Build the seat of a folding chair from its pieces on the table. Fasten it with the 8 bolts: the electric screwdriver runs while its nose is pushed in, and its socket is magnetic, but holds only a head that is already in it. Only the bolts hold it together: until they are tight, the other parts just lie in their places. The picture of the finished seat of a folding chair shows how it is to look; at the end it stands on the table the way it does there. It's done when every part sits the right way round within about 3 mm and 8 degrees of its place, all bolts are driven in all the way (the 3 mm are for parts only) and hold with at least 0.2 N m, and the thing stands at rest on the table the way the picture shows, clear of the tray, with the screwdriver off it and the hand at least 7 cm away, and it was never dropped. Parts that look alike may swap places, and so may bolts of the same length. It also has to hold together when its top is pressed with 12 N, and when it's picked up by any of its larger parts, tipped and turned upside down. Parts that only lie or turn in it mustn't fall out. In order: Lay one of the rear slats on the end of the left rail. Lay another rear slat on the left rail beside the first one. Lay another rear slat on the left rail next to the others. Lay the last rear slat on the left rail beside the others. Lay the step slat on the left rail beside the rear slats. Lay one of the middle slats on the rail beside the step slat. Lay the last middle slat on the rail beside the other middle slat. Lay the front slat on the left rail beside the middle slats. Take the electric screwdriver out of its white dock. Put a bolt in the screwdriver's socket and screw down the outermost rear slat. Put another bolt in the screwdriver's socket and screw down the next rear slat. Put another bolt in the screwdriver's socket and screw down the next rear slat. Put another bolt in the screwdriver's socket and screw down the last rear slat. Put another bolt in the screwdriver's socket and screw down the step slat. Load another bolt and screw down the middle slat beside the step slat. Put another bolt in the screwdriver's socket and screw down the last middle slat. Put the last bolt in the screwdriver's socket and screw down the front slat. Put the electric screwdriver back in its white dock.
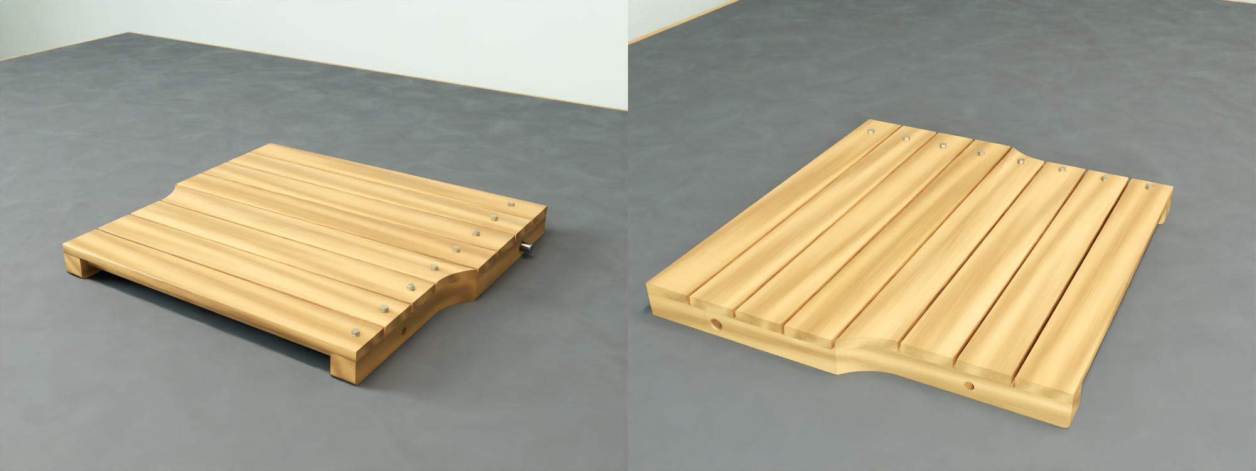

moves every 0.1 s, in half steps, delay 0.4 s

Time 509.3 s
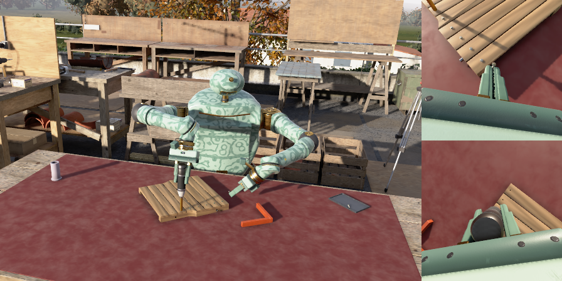C520 R471675603492594467404502529032e427625673 L518698630434572521538508592001e608655671

L486518498
L496518499500498500500
L500514500
L500508500500500500500
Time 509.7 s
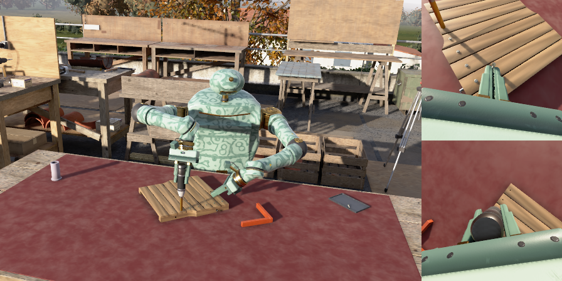C520 R471675603492594467404502529032e427625673 L503700629427565522527497596001e599661669

L500504500
hold
L500504500
hold
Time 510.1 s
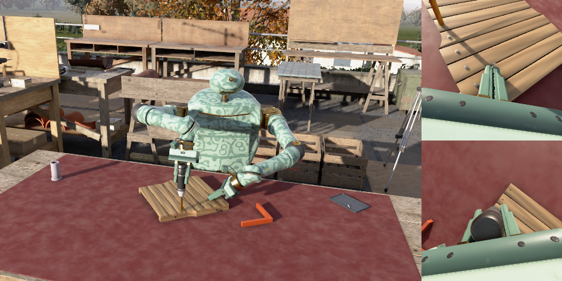C520 R471675603492594467404502529032e427624673 L502703629427564522526497597001e598663669

hold
hold
hold
hold
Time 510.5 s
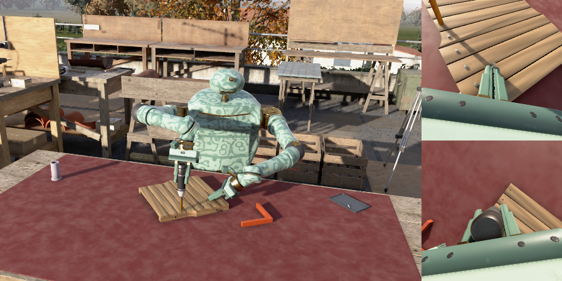C520 R471675603492594467404502529032e427625673 L502703629426564522526497597001e598663669

hold
hold
hold
hold
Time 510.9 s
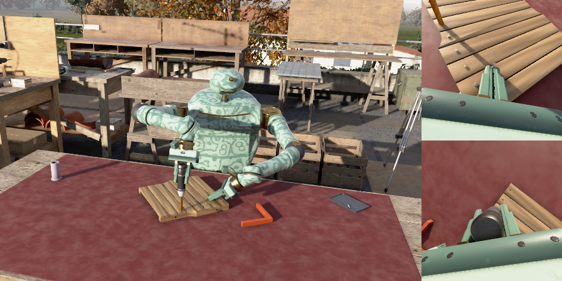C520 R471675603492594467404502529032e427625673 L502703629426564522526497597001e598663669

hold
hold
hold
hold
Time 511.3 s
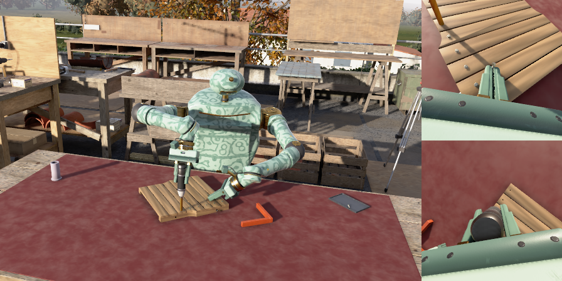C520 R471675603492594467404502529032e427625673 L502703629426564522526497597001e598663669

hold
hold
hold
hold
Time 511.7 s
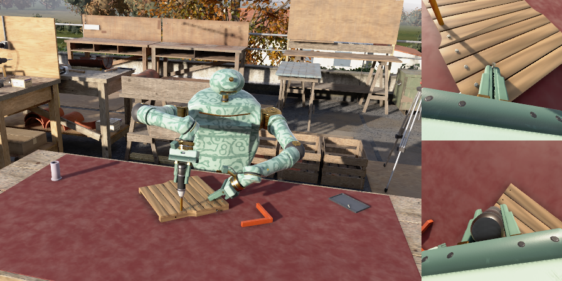C520 R471675603492594467404502529032e427625673 L502703629426564522526497597001e598663669

hold
hold
hold
hold
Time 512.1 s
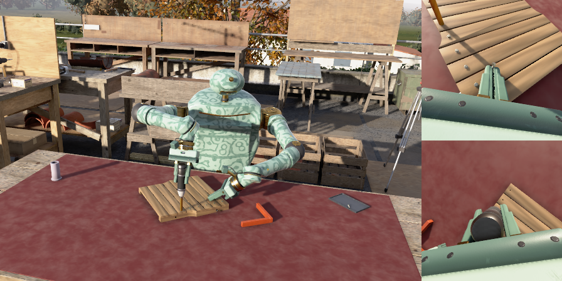C520 R471675603492594467404502529032e427625673 L502703629426564522526497597001e598663669

hold
hold
hold
hold
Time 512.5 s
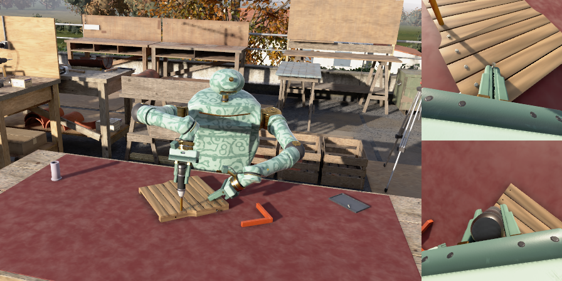C520 R471675603492594467404502529032e427625673 L502703629426564522526497597001e598663669

hold
hold
R498504499
R498498499
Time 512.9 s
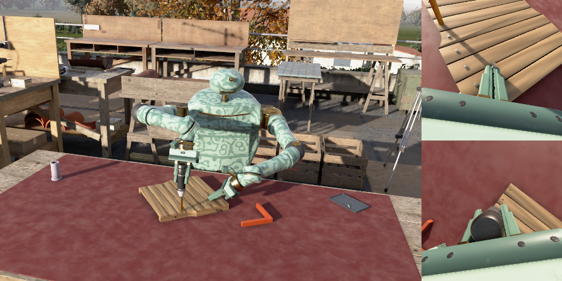C520 R471675603492594467404502529032e427625673 L502703629426564522526497597001e598663669

R498490499
R500480500
R501466507499498497500
R506458517497498492500 L501502503
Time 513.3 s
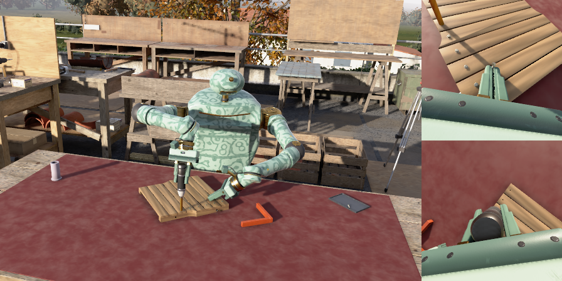C520 R471675603492594467404502529032e427624673 L502703629426564522526497597001e598663669

R508466533493496484500 L501500503
R510472549493492475500 L499496502
R512480567490488466500 L499490502
R513486579488486461500 L499486502
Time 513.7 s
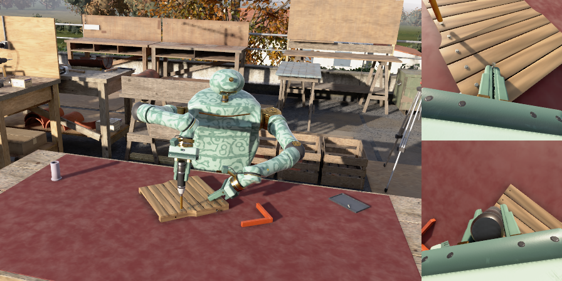C520 R472669605495594466404505528032e425622674 L502703629426564522526497597001e598663669

R516492582489486459500 L500486500
R519492577490488461500 L502490501
R518498561492490471500 L502494501
R517504544494492478500
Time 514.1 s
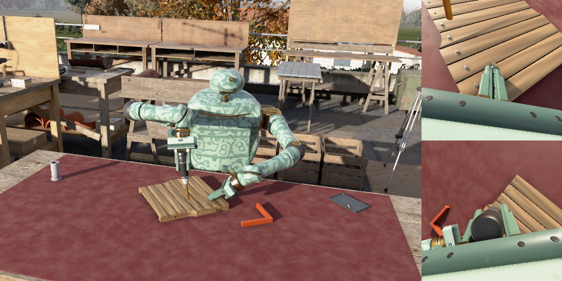C520 R474666615516590460406526521032e409627684 L502702629427564522526497596001e598662669

R513506522496496488500
R508508507500498496500
R506504502
hold
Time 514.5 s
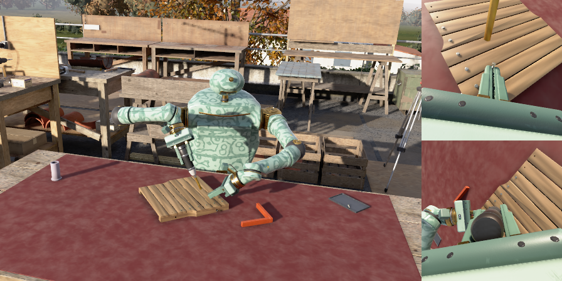C520 R479666630543579456415551509031e398636693 L502700629427564522526497597001e598661669

hold
hold
hold
hold
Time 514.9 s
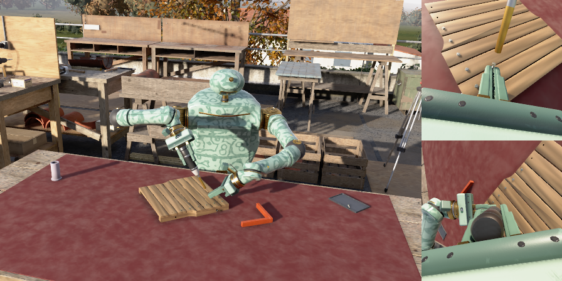C520 R480668631544578456416553509032e397637693 L502700629427564522526497596001e598661669

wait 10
R502500501
R506506500
R509512499
R512516498
R509516499503506499500
R506512500505512498500 L501496503
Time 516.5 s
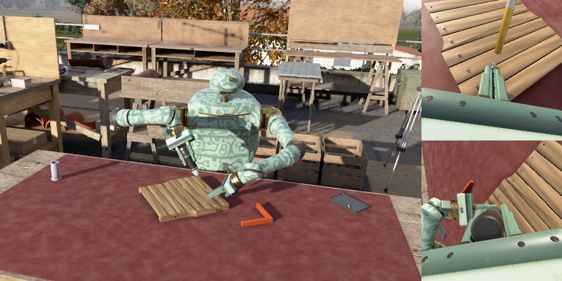C520 R481669631544578456415553509032e398637693 L502700629427564522526497596001e598661669

R504506501515526495500
R499504502526544493500
R499504504533556494500
R499502504533558492500
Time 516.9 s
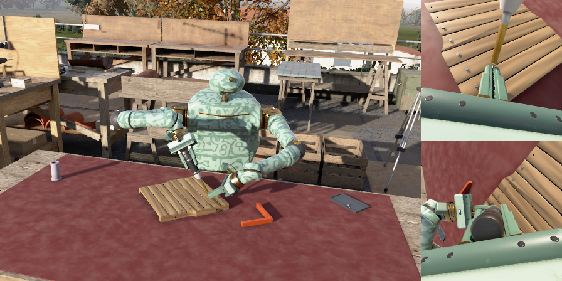C520 R483672630543579456416553514032e399638691 L502700629427565522526497597001e599661669

R500502504533558492500
R500502506535560493500
R500502506535560493500
R500504506533560492500
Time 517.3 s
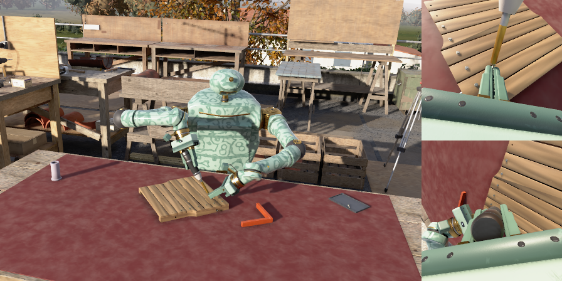C520 R482673632531586460432549554032e405635685 L502700629427565522526497596001e599661669

R500502506529552492500
R501500507524540495500
R502500505514526497500
hold
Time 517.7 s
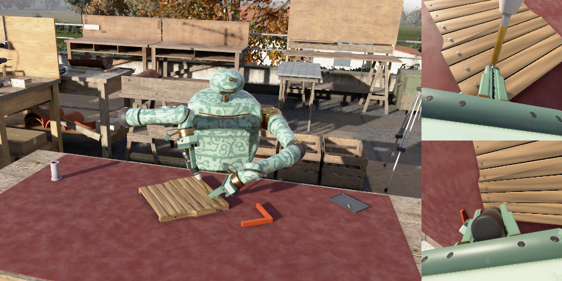C520 R483673635520595475472530591032e411632680 L502700629427565522526497597001e599661669

hold
hold
hold
hold
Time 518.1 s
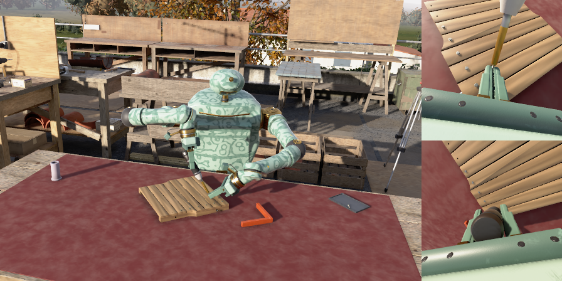C520 R483673636518596480487522597032e414631678 L502700629427565522526497597001e599661669

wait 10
R499498502
R499496504
hold
R499498502
R501500498493488501500
R503500499484472502500
R503498499476460505500
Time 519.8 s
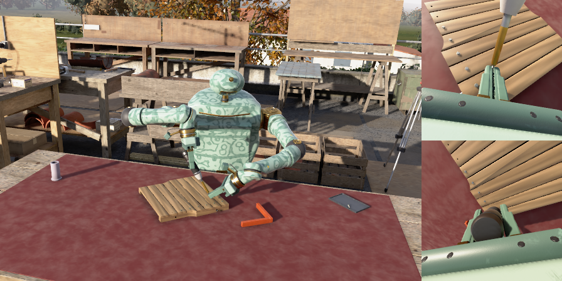C520 R483672636518596480487522597032e414631678 L502700629427565522526497596001e599661669

R503498497470450505500 L499498502
R503498497469446507500
R503498499469446507500
R504496500469446507500
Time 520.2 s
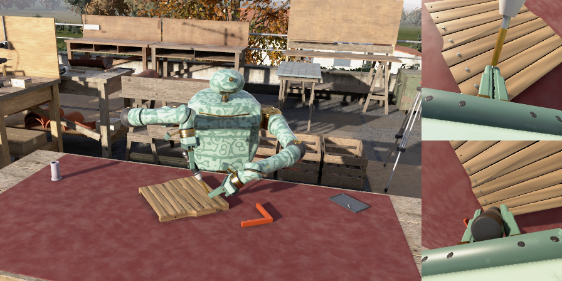C520 R483673635520594473469532590032e412631680 L502700629427565522526497596001e599661669

R504496500467446506500
R505496498468446504500
R504498500470446505500
R504496500474454507500
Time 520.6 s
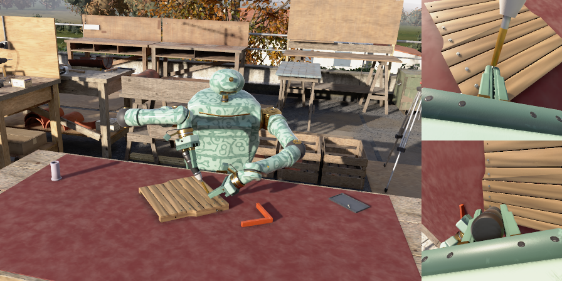C520 R482673633528588463439546564032e406634685 L502700629427565522526497596001e599661669

R504498501481468505500
R504498501488482502500
hold
hold
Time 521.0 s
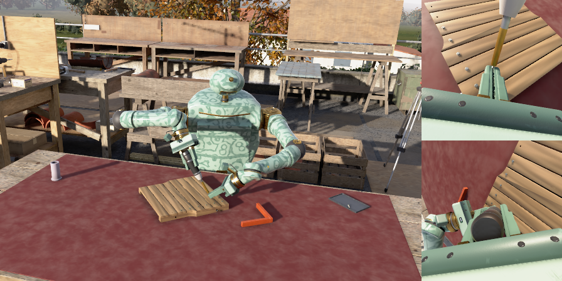C520 R483673631542580456417553518032e400638690 L502700629427565522526497597001e599661669

hold
hold
hold
hold
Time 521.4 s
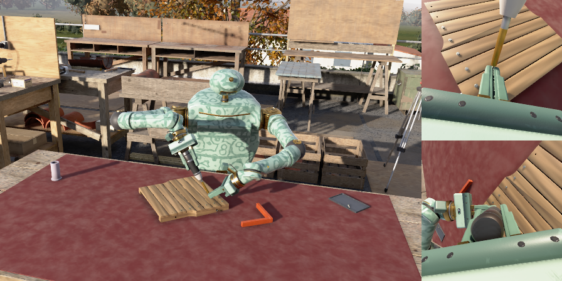C520 R483672630544578456416553509032e399639691 L502700629427565522526497596001e599661669

hold
hold
hold
hold
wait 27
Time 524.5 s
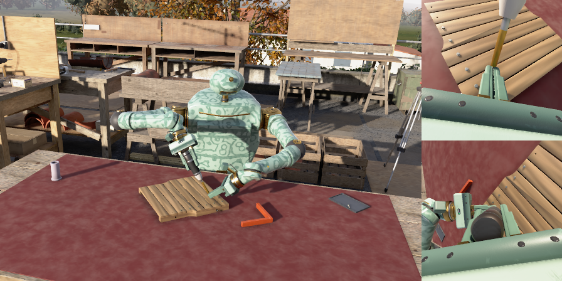C520 R483673630544578456416553509032e399639691 L502700629427565522526497596001e599661669

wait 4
L499500502500500500514
L499500502500500500512
hold
R499496502
L504494500
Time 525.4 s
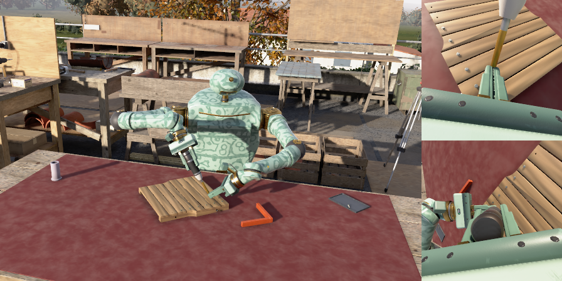C520 R483673630544578456416553509032e399639691 L502700629427564522526497596014e598661669

L512490498
R498496499 L527486498498502499500
R496494494501502503500 L544482498494504498503
R487492480504508510500 L563482499491508496500
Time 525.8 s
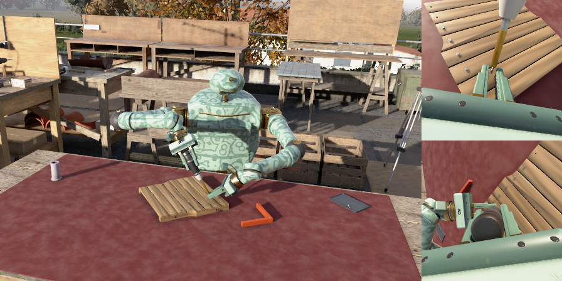C520 R483673630544578456416553509032e399639691 L502700629427564522526497596013e599661669

R476488462510516519500 L582488501486512492495
R463484442514522525500 L594494501481516488500
R451480424515528532500 L605500502477520487500
R445476417515532536500 L607504502477522487500
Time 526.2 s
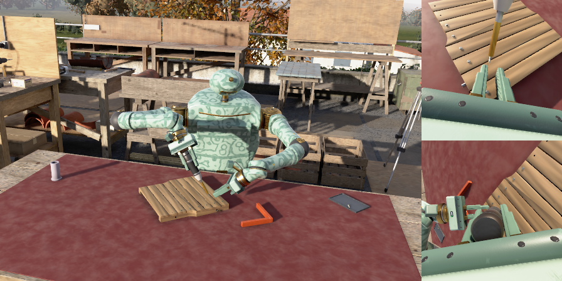C520 R482672628540580456414550512032e400638689 L511697628428567521529501596016e605659671

R449476419515532538500 L605508506477522487500
R455480430513528533500 L605508508476522484500
R460492443510524528500 L607506507478524485500
R472500463505518519500 L607504507480526485500
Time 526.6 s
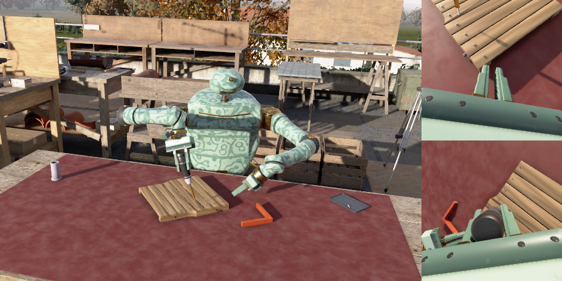C520 R471668613512591461410526534032e412628680 L533697629438576519542512590011e618656676

R487506480502510512500 L607504507481526484500e543482532
R496506494 L609502507481526484500
R500504500 L613502505481526484500
L611502504481526482500
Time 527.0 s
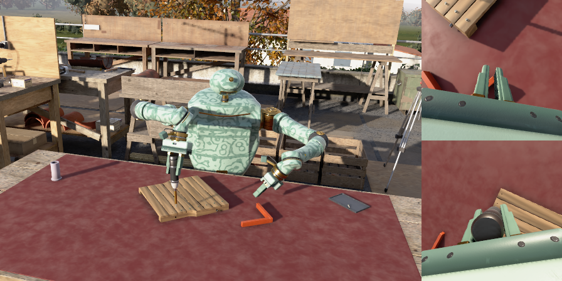C520 R463666601486594470414504552032e427621674 L556699630449585515559521578011e629654683

L608500505483526482500
L609500503485528483500
L610500501486528481500
L609500503486528481500
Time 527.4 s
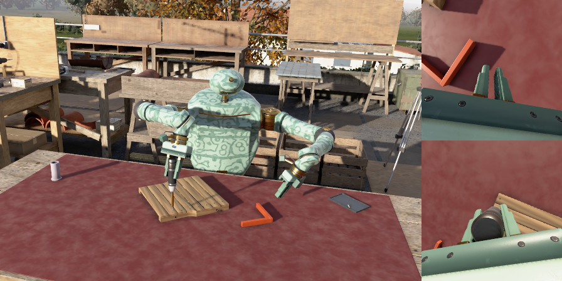C520 R463668600484594470415502553032e429621673 L580700632463592510575524562011e637651691

L608500505488528482500
L610504506488528482500
L610506506489530480500
L610506506490530481500
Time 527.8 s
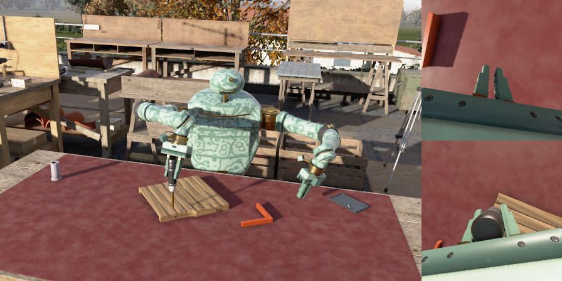C520 R463668600484594470415502553032e429621673 L604700633476597506589519542011e643650697

L612502506492528482500
L606502504492528482500
L595508504494526483500
L575516502495520485500
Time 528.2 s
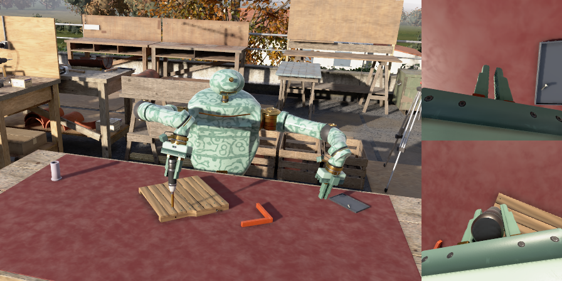C520 R463668600484594470415502553032e429621673 L632702634491600501598508517011e646651702

L553522502496514490500
L532522500496508494500
L513518499
L503512499499500497500
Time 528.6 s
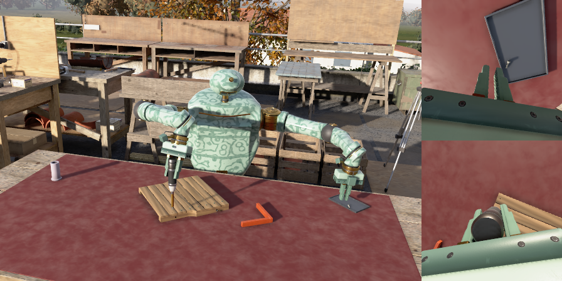C520 R463668600484594470415502553032e429621673 L650704635501600498600499501011e648652705

L499504502
hold
hold
hold
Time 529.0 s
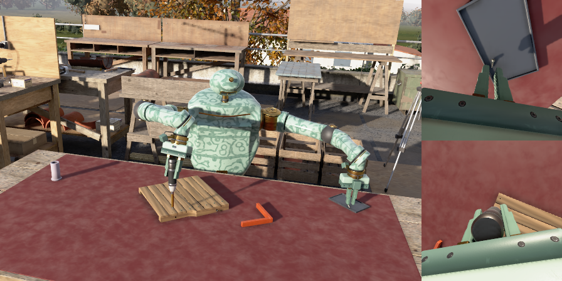C520 R463668600484594470415502553032e429621673 L654709635504600496600496498011e648653705

hold
hold
hold
hold
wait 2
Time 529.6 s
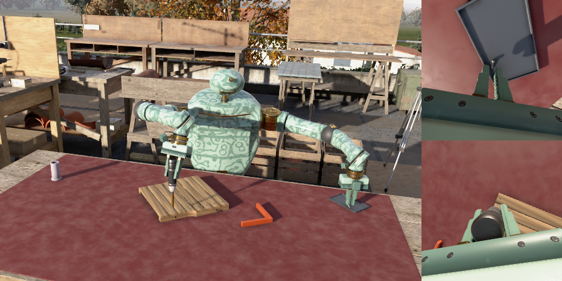C520 R463668600484594470415502553032e429621673 L654709635504600496600496498011e648653705

hold
hold
hold
hold
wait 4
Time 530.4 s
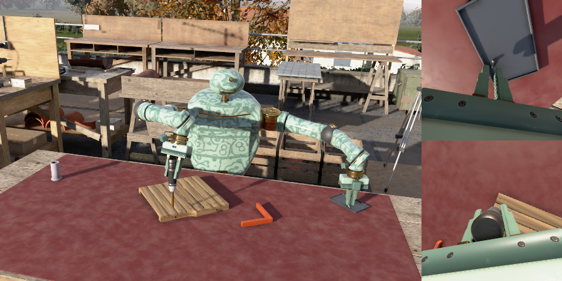C520 R463668600484594470415502553032e429621673 L654709635504600496600496498011e648653705

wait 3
R499498502 L501500503
R499502502 L501502507500498500500
R501504503 L501502513500496500500
R501506503 L501504520500494500500
R499508502 L501508520500492500500
R499508502 L501512513
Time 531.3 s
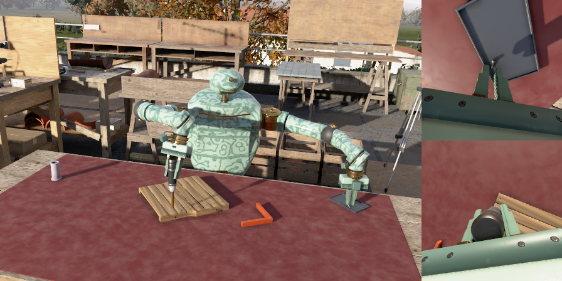C520 R462668600484594470415502553032e429622673 L654709635504600496600496498011e648654706

R501506503 L500512506
R501502503 L499508504
L497504501
R499498502
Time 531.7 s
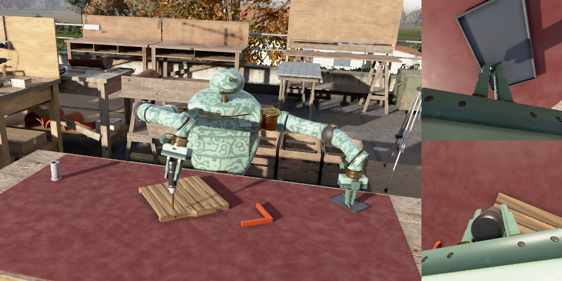C520 R463670600484594470415502553032e428623672 L654711639505600496600495503011e650654709

L499500502
hold
hold
hold
